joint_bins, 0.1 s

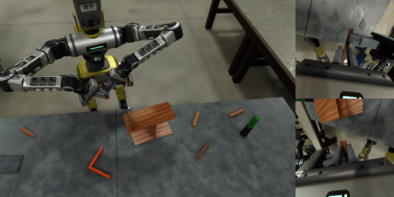R joints 98 51 -90 117 -62 53 60, 383 -37 1053, 0 70 -71, 0 -71 -70, 17. L joints 118 40 -111 123 -57 34 67, 345 -17 1055, 0 -71 -71, 0 -71 71, 16. Torso joints 403. Base. Camera 1083 -109 1880, -57 26 -78, 38 92 3

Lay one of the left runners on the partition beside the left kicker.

128 128 128 128 128 128 128 0 128 128 128 128 128 128 128 0 128 128 128 128
